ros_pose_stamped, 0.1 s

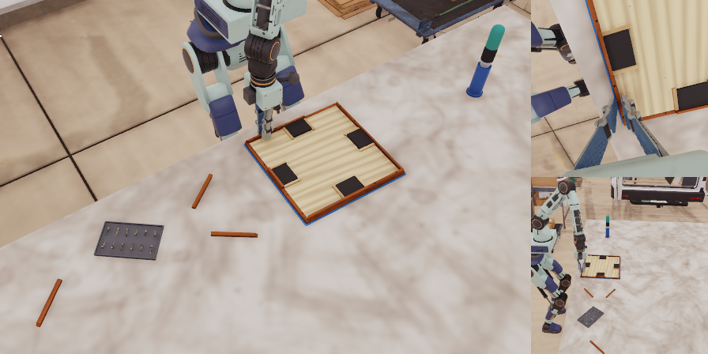R 342 -155 32, 0 0 -100, 100 -5 0, 13. Base. Camera 1209 -714 1099, -53 34 -78, 56 83 -1
pose: {position: {x: 0.3422, y: -0.1550, z: 0.0321}, orientation: {x: 0.726, y: 0.688, z: 0.000, w: 0.000}}
gripper: {position: 0.0130}
base: {forward: 0.0000, left: 0.0000, turn_left: 0.000}

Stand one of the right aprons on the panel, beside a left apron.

pose: {position: {x: 0.3422, y: -0.1550, z: 0.0341}, orientation: {x: 0.726, y: 0.687, z: 0.000, w: 0.000}}
gripper: {position: 0.0200}
